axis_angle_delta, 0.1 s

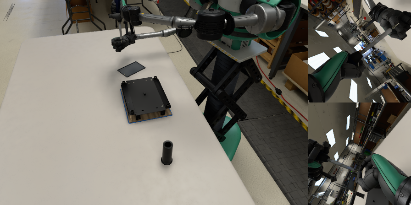R 489 -279 232, 10 94 32, 100 -10 -2, 0, tips 18 40 106, 19 52 108, 6 45 62, -10 43 56, -22 42 51. L 532 -329 388, 68 -73 -7, 73 67 13, 0, tips 35 -64 102, 20 -38 67, 5 -37 67, -9 -33 63, -22 -32 60. Base. Camera 865 750 819, -36 -64 -68, -88 48 1

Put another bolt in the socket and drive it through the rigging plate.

right position: -0.1 0.1 0.1; rotation: 0.00 0.08 1.00 0.3; gripper: 0.0; thumb: 0.1 0.4 -0.2; index: 0.1 -0.4 -0.3; middle: 0.0 0.0 0.1; ring: 0.0 0.0 0.0; little: 0.1 0.0 0.0
left position: -0.1 0.0 0.1; rotation: -0.05 -0.04 -1.00 1.1; thumb: 0.0 -0.1 -0.1; index: 0.1 -0.7 -0.8; middle: -0.1 -0.9 -0.8; ring: -0.1 -1.0 -1.0; little: -0.1 -0.9 -1.3
base: 0.0 0.0 0.0
